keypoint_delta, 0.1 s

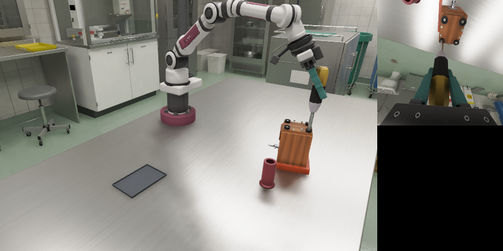R 395 252 760, 49 85 -18, 35 0 94, 33. Camera 530, 0 43 90, 100 0 0

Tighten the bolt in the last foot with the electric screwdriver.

R500504500512500530490500468
